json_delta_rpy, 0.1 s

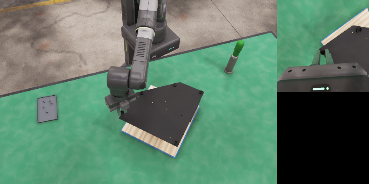R 504 -474 166, -1 0 -100, 5 100 0, 16. Camera 996 -699 1057, -49 31 -81, 53 85 0

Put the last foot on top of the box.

{"arm": {"position": {"x": 0.5, "y": 0.3, "z": -5.0}, "grip": 0.10}}
